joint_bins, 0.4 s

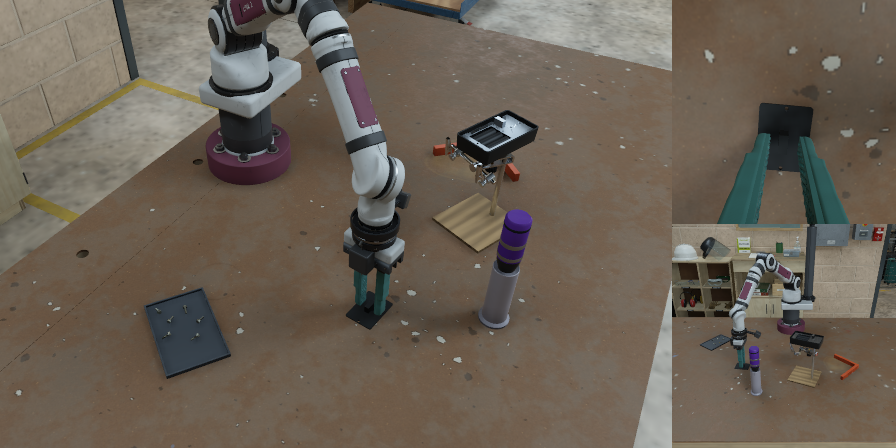R joints 31 52 85 -13 50 53, 402 -241 21, 0 0 -100, 99 -13 0, 24. Camera 682 -855 767, -37 66 -66, 87 49 1

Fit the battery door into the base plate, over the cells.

128 129 128 128 127 128 65
